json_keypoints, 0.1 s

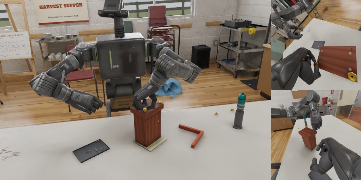R 490 -158 231, -56 32 -76, 50 86 0, 15, tips 17 26 106, 17 69 107, 6 43 74, -10 40 66, -22 39 59. L 534 56 203, 5 6 -100, 17 98 7, 6, tips 18 -33 106, 18 -61 107, 6 -46 63, -10 -43 56, -22 -42 51. Base. Camera 1331 -71 654, -91 10 -40, 13 99 -5
{"right": {"points": [557.4, -197.0, 322.5, 481.3, -173.5, 231.0, 499.1, -142.9, 230.9], "thumb": [17.4, 25.5, 105.9], "index": [17.2, 68.7, 107.5], "middle": [6.5, 43.2, 74.0], "ring": [-9.8, 40.1, 66.0], "little": [-21.5, 39.2, 59.2]}, "left": {"points": [528.0, 48.1, 322.5, 535.9, 68.2, 203.8, 531.5, 43.0, 202.0], "thumb": [17.6, -32.6, 106.4], "index": [18.0, -60.9, 107.2], "middle": [6.4, -45.5, 62.7], "ring": [-9.8, -43.4, 55.8], "little": [-22.1, -41.6, 51.2]}, "base": [0.0, 0.0, 0.000]}

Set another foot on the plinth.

{"right": {"points": [557.2, -196.9, 322.6, 481.1, -173.6, 231.1, 499.1, -142.6, 231.0], "thumb": [17.3, 25.4, 105.9], "middle": [6.5, 43.0, 73.5], "ring": [-9.8, 40.1, 66.1], "little": [-21.3, 39.2, 58.6]}, "left": {"points": [521.7, 40.9, 322.4, 535.1, 65.9, 205.3, 531.7, 46.4, 202.5], "thumb": [17.9, -38.6, 103.4], "index": [18.9, -56.9, 105.1], "middle": [6.4, -45.5, 62.6], "ring": [-10.0, -42.7, 56.3], "little": [-21.8, -41.6, 51.3]}, "base": [0.0, -0.2, 0.000]}
